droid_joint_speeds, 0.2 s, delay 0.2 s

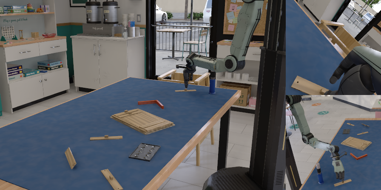R joints 65 8 85 -30 -60 48, 249 -538 49, -1 -10 -99, -26 -96 10, 9, tips 19 36 149, 21 76 150, 8 53 89, -13 48 80. Torso joints 730. Base. Camera 1036 1624 637, -20 -94 -28, -98 21 -1

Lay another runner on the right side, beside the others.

[0.00, 0.02, -0.13, -0.03, 0.09, 0.07, 0.92, 0.000, 0.000, 0.000, 0.000, 0.000, 0.000, 0.000, 0.000, 0.000, 0.000, 0.000, 0.000, 0.000, 0.000, 0.000, 0.00]
